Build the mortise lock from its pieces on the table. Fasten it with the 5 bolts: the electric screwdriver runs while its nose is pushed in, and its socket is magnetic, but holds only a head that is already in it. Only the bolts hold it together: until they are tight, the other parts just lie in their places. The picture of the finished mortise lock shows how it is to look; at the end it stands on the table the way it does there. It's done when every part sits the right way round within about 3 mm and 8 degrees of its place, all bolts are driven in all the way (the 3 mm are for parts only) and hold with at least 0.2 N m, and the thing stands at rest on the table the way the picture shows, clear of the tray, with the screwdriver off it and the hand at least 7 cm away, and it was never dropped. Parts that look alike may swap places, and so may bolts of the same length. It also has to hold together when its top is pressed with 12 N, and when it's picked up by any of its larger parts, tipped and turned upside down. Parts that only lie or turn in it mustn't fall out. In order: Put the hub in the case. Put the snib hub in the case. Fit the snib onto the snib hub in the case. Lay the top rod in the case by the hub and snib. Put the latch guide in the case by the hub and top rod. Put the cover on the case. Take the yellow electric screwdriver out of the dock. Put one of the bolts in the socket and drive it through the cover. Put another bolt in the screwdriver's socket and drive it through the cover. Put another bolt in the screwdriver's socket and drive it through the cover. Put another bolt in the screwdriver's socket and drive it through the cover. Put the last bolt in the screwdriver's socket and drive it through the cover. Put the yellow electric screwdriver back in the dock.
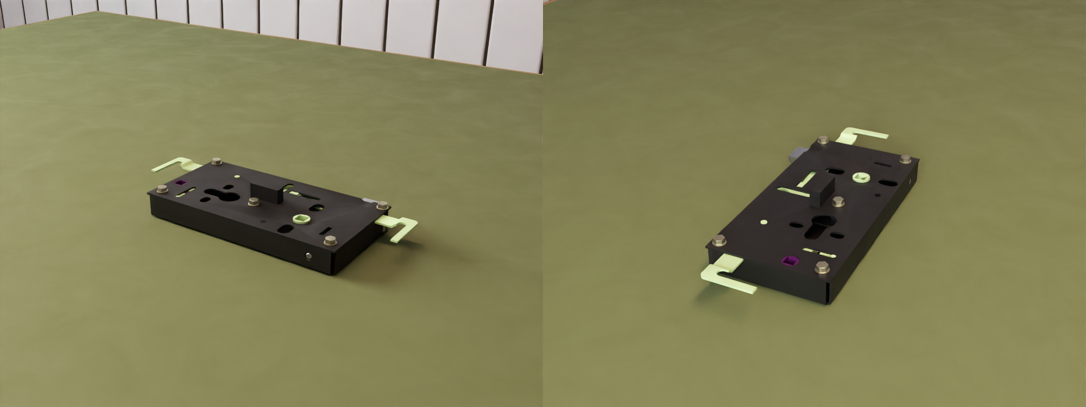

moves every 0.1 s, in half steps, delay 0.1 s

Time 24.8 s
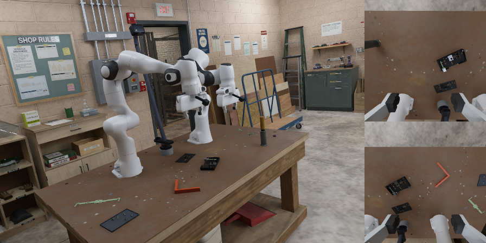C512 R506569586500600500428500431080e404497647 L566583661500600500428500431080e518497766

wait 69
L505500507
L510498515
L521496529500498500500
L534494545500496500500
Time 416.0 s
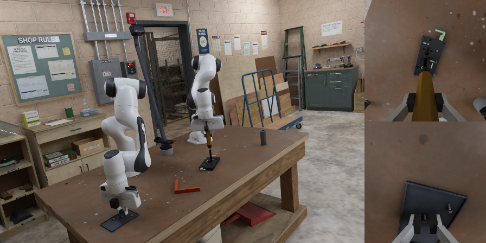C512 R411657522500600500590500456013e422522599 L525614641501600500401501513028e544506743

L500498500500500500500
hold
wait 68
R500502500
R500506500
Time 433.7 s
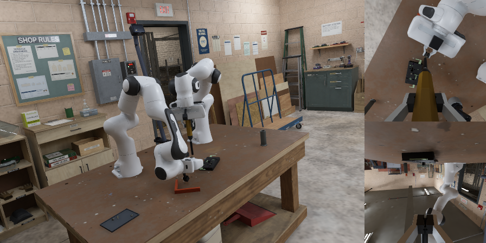C512 R497633607555512583417500555003e441522614 L497587607501600501401501512028e539521719

R503496505
R502494503
R501494502
R502492499
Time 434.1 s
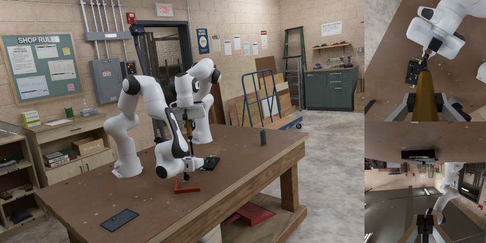C512 R498632608555512583417500555003e441522615 L497587607501600501401501512028e539521719

R500492500
R500492500
R500492500
R500490500
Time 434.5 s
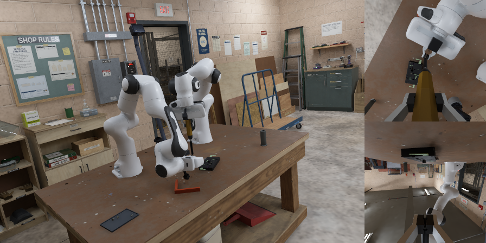C512 R498631608555512583417500555003e440521616 L497586607501600500401501512028e539521719

R500490500
R500490500 L501506502
hold
hold
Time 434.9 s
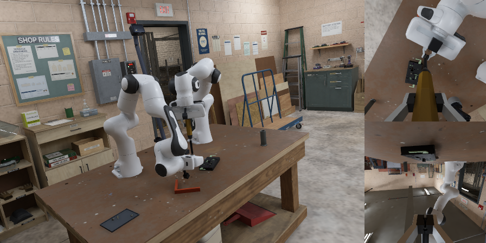C512 R498630608555512583417500555004e439520616 L497585607501600500401501512028e538521719

R500496500500500500508
hold
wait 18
R500498500500500500514
R500498500500500500510
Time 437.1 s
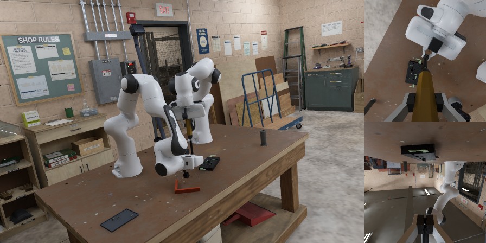C512 R498629608555513583417500555004e439520616 L497586607501600500401501512028e538521719

hold
R500498500
R500502500
hold
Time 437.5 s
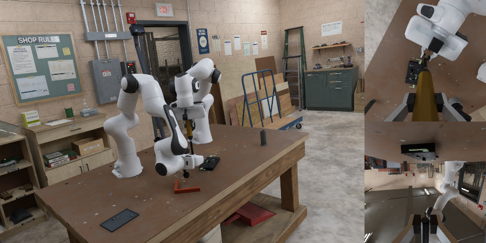C512 R498629608555512583417500555014e439520616 L497587607501600501401501512028e539521719

R500504500
hold
R500504500
hold
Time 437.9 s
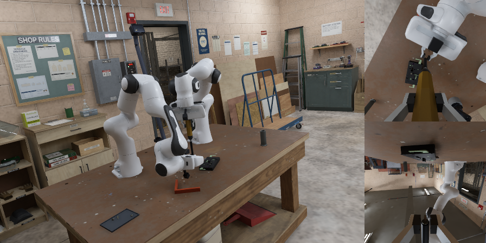C512 R498630608555512583417500555014e439520616 L497587607501600501401501512028e539521719

hold
R498500497
R495502493
R491502487
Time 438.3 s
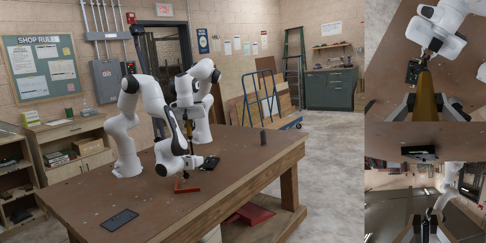C512 R497630607555512583417500555014e439520616 L497587607501600501401501512028e539521719

R487502482
R479502473497500500500 L501498504
R470502465493500500500 L504500509
R458502451484498501500 L511500522e514486520
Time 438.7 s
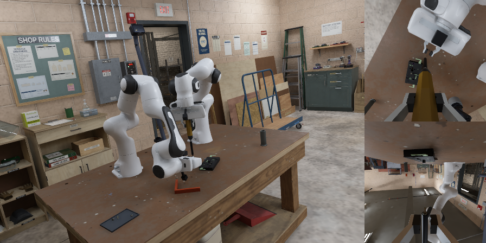C512 R493630602555514582417501555014e438521614 L497587608501600500401501512028e539520720

R448500444476498500500 L519502541
R439500438468496500500e477480506 L526504562
R431500429462494502500 L532506580
R425502428458490503500 L540512592
